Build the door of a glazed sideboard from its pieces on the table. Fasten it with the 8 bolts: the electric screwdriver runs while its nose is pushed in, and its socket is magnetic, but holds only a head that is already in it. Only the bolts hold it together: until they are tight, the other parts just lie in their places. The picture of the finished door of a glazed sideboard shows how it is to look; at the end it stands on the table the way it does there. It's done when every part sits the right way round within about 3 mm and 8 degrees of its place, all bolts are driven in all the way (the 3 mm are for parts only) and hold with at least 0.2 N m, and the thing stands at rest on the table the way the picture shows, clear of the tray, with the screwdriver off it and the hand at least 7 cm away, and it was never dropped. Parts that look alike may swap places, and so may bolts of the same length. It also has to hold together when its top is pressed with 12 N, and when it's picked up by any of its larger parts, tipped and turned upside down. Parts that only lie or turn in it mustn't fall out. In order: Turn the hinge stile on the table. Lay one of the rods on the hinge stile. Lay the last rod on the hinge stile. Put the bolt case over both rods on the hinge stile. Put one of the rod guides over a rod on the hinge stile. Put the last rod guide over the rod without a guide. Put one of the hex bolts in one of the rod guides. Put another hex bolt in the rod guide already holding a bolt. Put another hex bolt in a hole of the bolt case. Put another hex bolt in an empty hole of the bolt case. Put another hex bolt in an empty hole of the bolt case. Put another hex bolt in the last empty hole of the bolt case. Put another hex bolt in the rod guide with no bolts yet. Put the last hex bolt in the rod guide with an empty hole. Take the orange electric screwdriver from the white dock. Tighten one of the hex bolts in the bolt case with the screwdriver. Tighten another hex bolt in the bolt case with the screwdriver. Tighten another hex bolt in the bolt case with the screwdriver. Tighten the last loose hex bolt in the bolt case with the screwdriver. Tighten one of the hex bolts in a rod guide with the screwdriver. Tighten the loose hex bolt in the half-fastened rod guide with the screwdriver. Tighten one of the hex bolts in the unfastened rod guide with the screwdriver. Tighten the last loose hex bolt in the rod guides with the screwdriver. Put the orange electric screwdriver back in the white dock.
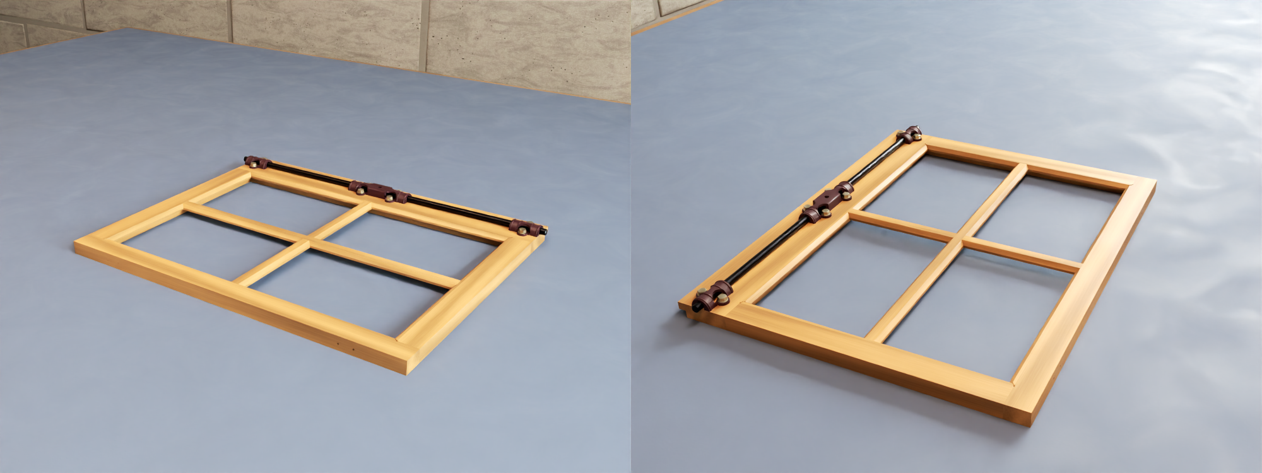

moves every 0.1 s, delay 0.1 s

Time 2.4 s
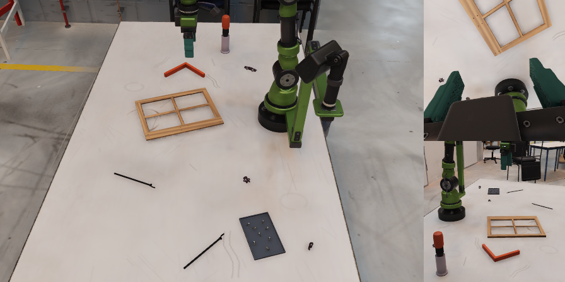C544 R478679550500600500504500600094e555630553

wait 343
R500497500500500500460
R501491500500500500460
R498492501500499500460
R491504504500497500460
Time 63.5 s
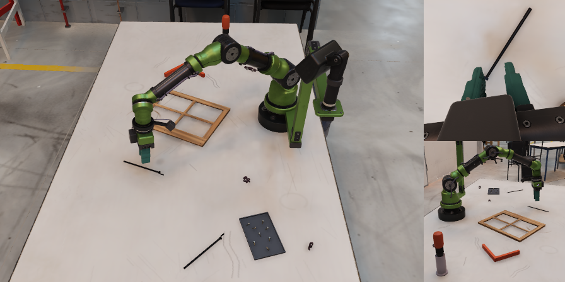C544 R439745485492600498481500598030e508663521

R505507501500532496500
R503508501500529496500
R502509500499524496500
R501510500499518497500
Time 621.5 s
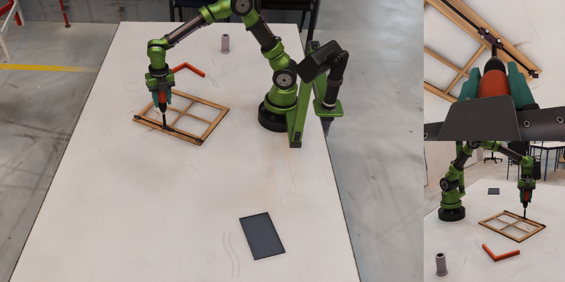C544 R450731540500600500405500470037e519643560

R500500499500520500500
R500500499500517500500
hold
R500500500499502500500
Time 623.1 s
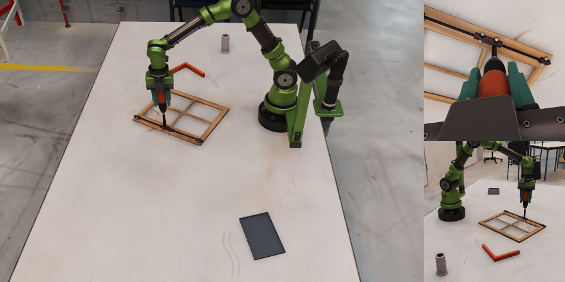C544 R450731540499600500400499495037e519643558

R503503501
R504503501
R505504501
R505505501
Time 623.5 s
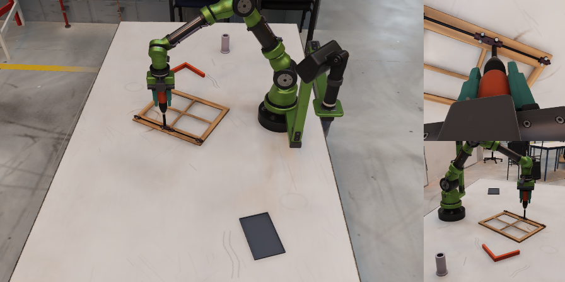C544 R451731540497600500400497495038e521642558

R505505501
R505506501
R505507501
hold
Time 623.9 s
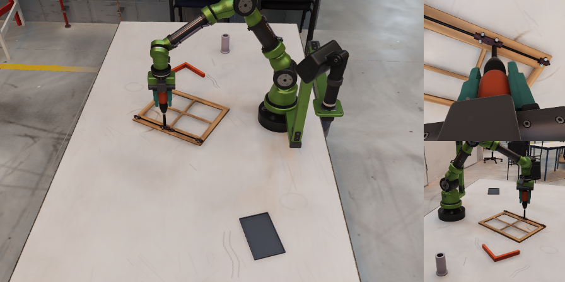C544 R451731540497600500400497494037e521642558

R505506501
R505507501
hold
hold
hold
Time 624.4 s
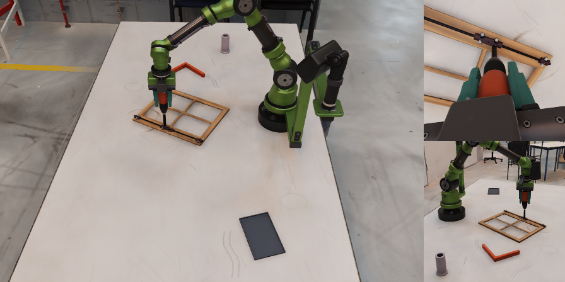C544 R451732540496600500400496495037e521641558

hold
hold
hold
hold
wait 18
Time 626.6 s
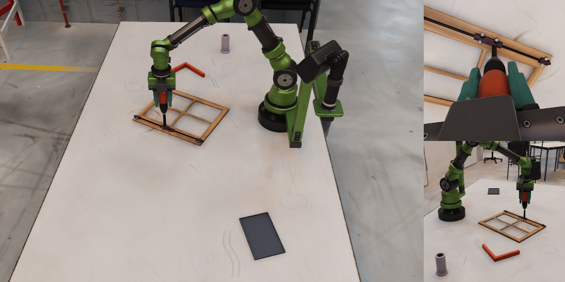C544 R451732540496600500400496495037e521642558

hold
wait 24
R504505501
R504503501
R502502500
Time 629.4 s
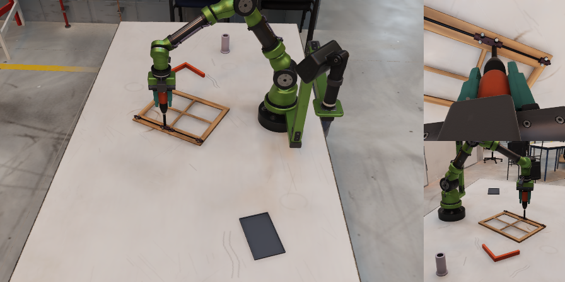C544 R451731540497600500400497495037e521642558

R501501500
R499500500
R499500500
R499500500
